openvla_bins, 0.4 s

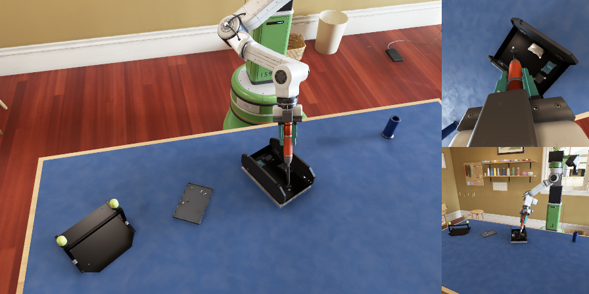R 229 -20 1218, 7 94 32, -98 1 20, 30. Base. Camera 1819, 0 -66 -75

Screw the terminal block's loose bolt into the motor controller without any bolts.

127 125 136 112 131 126 0 128 128 128
